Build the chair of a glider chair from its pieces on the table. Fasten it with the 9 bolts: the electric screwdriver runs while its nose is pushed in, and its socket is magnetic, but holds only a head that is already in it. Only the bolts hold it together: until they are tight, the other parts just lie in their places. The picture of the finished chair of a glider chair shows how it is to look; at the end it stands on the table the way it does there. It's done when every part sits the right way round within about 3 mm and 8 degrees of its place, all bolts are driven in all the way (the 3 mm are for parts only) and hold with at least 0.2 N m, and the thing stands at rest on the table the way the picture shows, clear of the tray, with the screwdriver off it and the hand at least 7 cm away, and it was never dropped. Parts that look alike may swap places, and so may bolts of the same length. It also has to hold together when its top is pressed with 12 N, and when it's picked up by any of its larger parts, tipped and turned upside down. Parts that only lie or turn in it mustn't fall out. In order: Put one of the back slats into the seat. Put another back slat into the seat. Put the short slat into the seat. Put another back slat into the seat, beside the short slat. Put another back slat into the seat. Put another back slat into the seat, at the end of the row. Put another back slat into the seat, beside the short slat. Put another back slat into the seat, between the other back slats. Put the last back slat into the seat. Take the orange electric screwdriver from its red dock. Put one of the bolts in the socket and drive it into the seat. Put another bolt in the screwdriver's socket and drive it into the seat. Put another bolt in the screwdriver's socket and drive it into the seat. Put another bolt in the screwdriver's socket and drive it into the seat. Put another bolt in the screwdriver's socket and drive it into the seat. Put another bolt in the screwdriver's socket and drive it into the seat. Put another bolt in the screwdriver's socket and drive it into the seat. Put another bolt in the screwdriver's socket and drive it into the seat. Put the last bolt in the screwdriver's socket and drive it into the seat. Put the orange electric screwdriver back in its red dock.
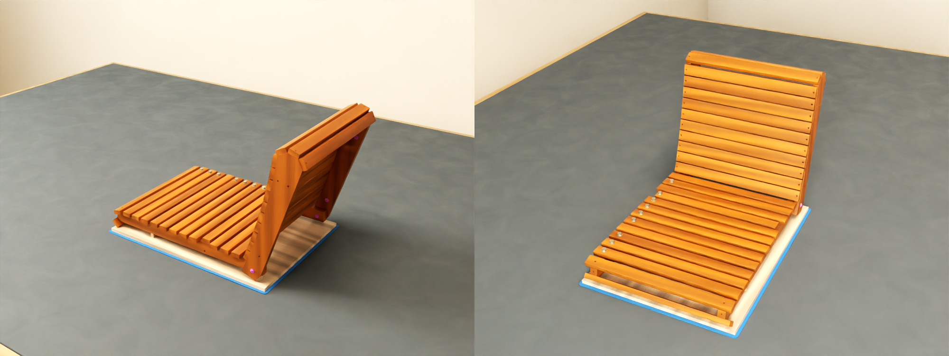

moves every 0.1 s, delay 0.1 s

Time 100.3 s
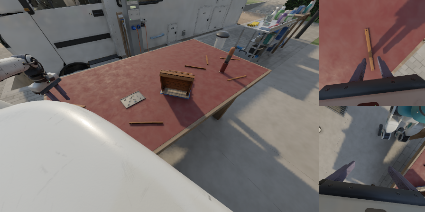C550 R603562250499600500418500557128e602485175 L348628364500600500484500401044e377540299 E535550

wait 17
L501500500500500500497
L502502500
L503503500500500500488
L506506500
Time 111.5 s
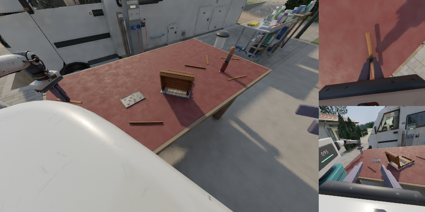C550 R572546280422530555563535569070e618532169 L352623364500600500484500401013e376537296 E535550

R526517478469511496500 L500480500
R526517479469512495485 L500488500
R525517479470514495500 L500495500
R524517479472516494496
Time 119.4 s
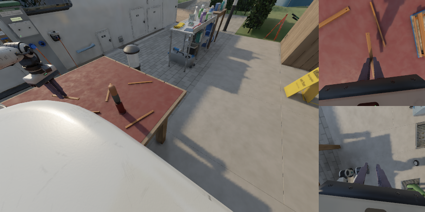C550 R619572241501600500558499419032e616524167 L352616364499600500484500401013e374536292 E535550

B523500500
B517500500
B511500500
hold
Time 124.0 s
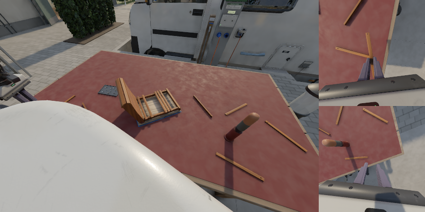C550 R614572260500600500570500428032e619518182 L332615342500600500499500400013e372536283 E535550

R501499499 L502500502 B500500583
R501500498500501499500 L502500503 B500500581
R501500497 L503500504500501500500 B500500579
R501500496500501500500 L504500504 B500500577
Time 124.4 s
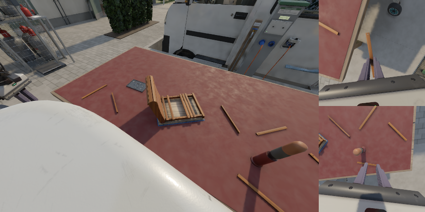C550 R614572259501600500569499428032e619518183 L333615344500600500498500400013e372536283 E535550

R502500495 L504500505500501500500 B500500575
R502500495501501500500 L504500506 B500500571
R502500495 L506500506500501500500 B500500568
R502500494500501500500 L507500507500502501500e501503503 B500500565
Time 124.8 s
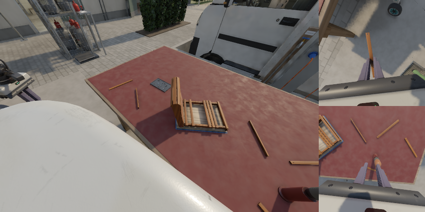C550 R615572257501600500568500427032e619519181 L335615346500600500497500400013e372536284 E535550

R502500493500502500500 L506499508 B500500562
R502500493500502500500 L507500508500502500500 B500500558
R502500493500502500500 L507500508 B500500554
R502500492500502500500 L508500509500502500500 B500500549
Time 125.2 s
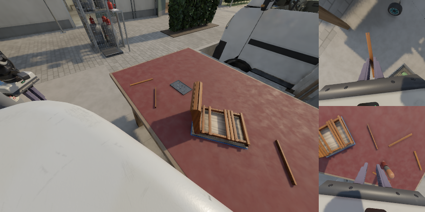C550 R616573254501600500566500425032e620520181 L338616350499600500494500400013e371537283 E535550

R503500491500502500500 L509500510500502500500 B500500545
R503500491500502500500 L510500510500502500500 B500500540
R503500491500502500500 L510500510500502500500 B500500536
R503500491500502500500 L510500511500502500500 B500500531
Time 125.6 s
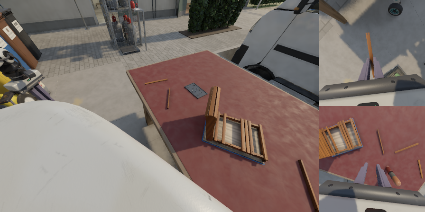C550 R617573251501600500564500423032e619521177 L341616353499600500491500400013e373537287 E535550

R502500490500502500500 L510500511500502500500 B500500526
R502500490500502500500 L511500511500502500500 B500500521
R503500489500502500500 L512500511500502500500 B500500516
R503500489500502500500 L511500511500503500500 B500500510
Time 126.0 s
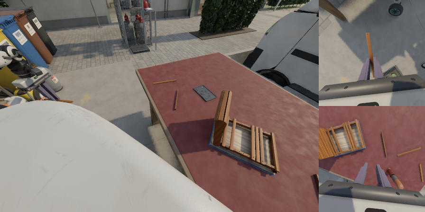C550 R618573247501600500562500421032e619522173 L346616358500600500488500401013e373536290 E535550

R502500489500503500500 L512500512500503500500 B500500505
R502500490 L512499511500502500500
R502500491500502500500 L510499509500502500500
R501500494 L506500506
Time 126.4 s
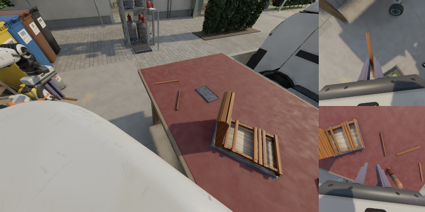C550 R619573242501600500559500419032e618524170 L351616363500600500485500401013e374536293 E535550

R500500496 L504500504
R500500499
hold
hold
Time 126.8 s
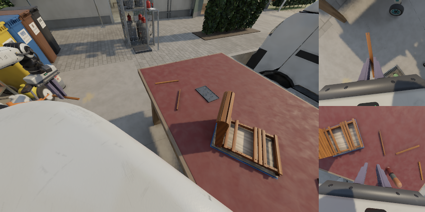C550 R619573241501600500558500419032e617525168 L353616365500600500484500401013e375536294 E535550

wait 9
L501500500
R498500502501498501500 L505499498499500499500
R495499504502496502500 L510497496499501498500
R490500507504493505500 L522494492497502496500
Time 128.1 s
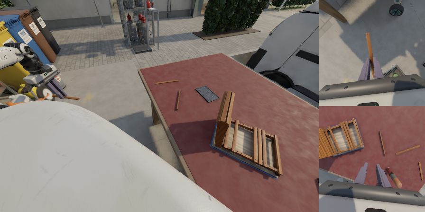C550 R619573241500600501559500419032e618525168 L354616364500600499484499401013e375536294 E535550

R486500511506489507500 L533491489496502493500
R482499515507486509500 L542489487495502491500
R479499517509484510500 L547489484494503490500
R478499517511483510500 L548489482493503490500e498502494
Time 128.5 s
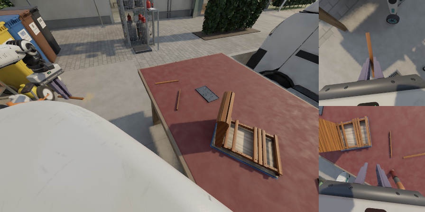C550 R612572247488599509572515432032e618526169 L369612359510599494480496402013e373535290 E535550

R478499516511483510500 L548488481493503490500
R478498517512484509500 L550487481493503489500
R478498517513484508500 L552487481494503489500
R478499517514485508500 L551488482494503489500e499504498
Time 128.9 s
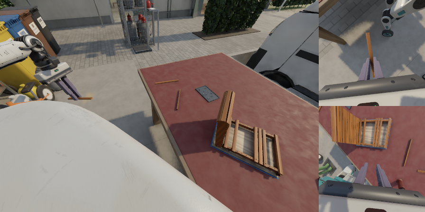C550 R603571253473594519582533453032e618527168 L388606352522596485475490404013e372535288 E535550

R479498517514485508500e499501497 L550488481494503488500
R479497517515485507500 L549487483494503488500
R479496517516486506500 L547487484494503489500
R479498516516486506500 L548488485494502489500e502505505
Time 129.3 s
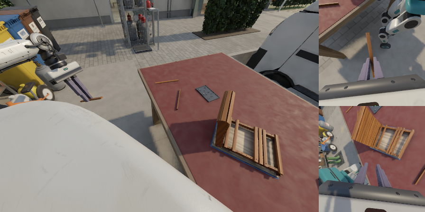C550 R594570260457585530585549482032e618527168 L409601344536590476469487406013e372535287 E535550

R479497516516486506500e500505499 L550487485494502489500
R479498516517487506500 L549485484495503488500
R479497517518488505500 L548484483495503488500
R479497517519489505500 L548486484495502489500
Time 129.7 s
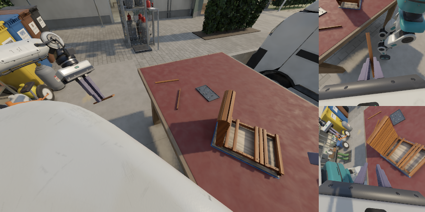C550 R585568268443572539581557513032e618529168 L430594338549581467463485408013e373535289 E535550

R479496517519490505500 L548487485495502489500
R479497516519490504500 L548487485495502488500
R479497516520491503500 L548488485495502488500
R480496516520492503500 L549487484496502489500
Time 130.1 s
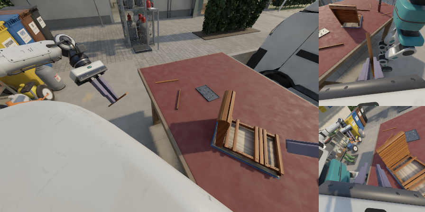C550 R575567275431556546573555541032e618531169 L451588331560569460457485411013e374535293 E535550

R481496516521492503500 L549485482496501489500
R481495515521493503500 L549485482496501488500
R480495515521494503500 L549486484495501488500
R480495515521494503500 L548486485495501488500
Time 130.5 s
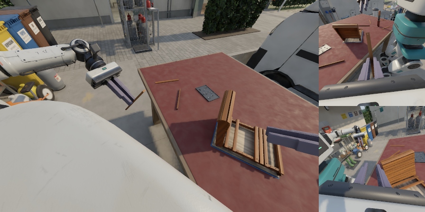C550 R567565282423537552564541565032e619535172 L473582323569556454452487413013e377535298 E535550

R480496515522495503500 L547485485496501488500
R481496514522497502500 L547484484497501489500e514496520
R481496514522498502500 L548483485496501489500
R482496513520498502500 L547484486496500488500e520496524
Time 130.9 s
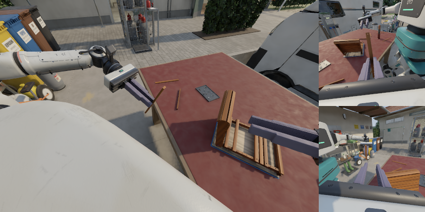C550 R558564289418517555558520579032e620542178 L494576316576540449448489415013e383536307 E535550

R485498513516499502500e499521513 L546486487496500488500
R487497511511500501500 L546485486497500488500e525499525
R488499509506500500500e499512509 L547485485497500488500
R491499507503500500500 L548485485497500488500e532500526
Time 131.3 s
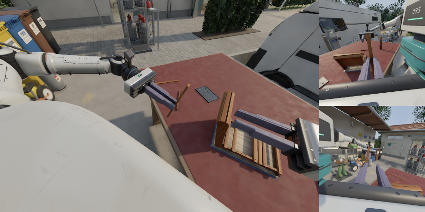C550 R551565294417501556556502583032e620550184 L514571310580524445445493416013e392537318 E535550

R493501505e500506505 L547487485496500489500
R496499503 L543487488497499490500e533507521
R496501501 L537491489497499491500
R498498501 L527492493498499493500
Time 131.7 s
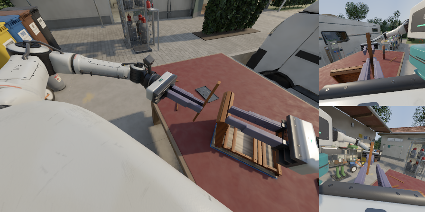C550 R548564297417500556556500583032e620552187 L536564302583506444444497417013e410540330 E535550

L516495495499499495500
L507497499
hold
L501500500
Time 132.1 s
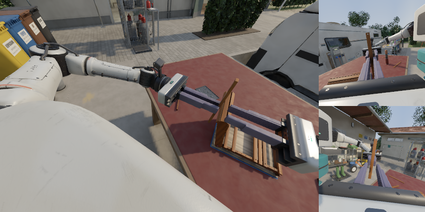C550 R547563297417500556556500583032e620552187 L542562301583500445445499417013e413542332 E535550

hold
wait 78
R500500500500500500496
R498500501
R495499503500500500491
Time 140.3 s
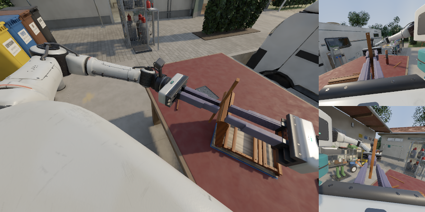C550 R547563297417500556556500583032e620552187 L542562301583500445445500417013e414542332 E535550

R491498506
R489498508
R490499508
R492499506
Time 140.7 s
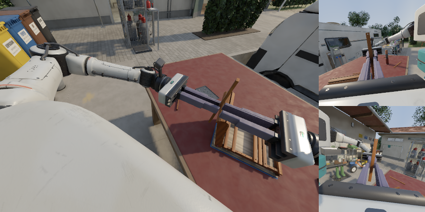C550 R543563300417500556556500583023e620553191 L542562301583500445445500417013e414542332 E535550

R494500504
R495500503500500500503
R495500503
hold
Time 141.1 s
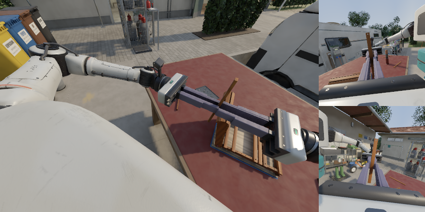C550 R542563301417500556556500583023e620554192 L542562301583500445445500417013e413542331 E535550

L502500497
R496500501500500500503
R496500501500500500496
hold
hold
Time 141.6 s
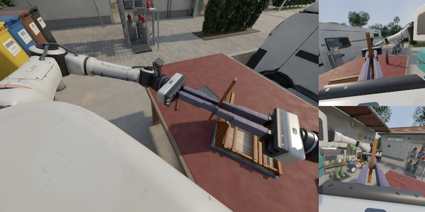C550 R542563302417500556556500583026e620554193 L541562301583500445445500417013e413542331 E535550

R496499501500500500506
hold
hold
R497500501
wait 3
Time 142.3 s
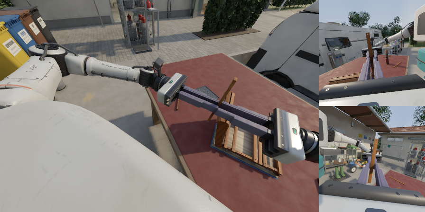C550 R541563302417500556556500583022e620554192 L541562301583500445445499417013e413542331 E535550

hold
hold
hold
R497499501500500500487
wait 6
R497500501500500500497
R497500501500500500497
R497500501500500500497
